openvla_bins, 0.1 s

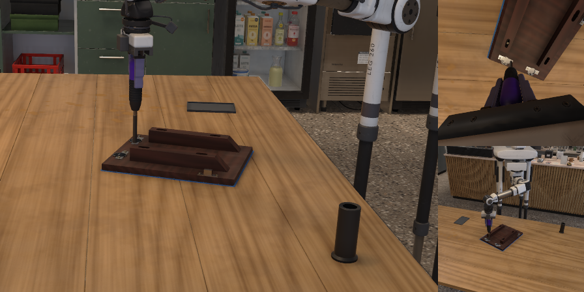R -202 -158 1776, -5 95 32, 41 31 -86, 32. Base. Camera 591, 5 -95 -31

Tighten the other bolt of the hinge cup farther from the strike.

128 127 128 128 128 128 0 128 128 128
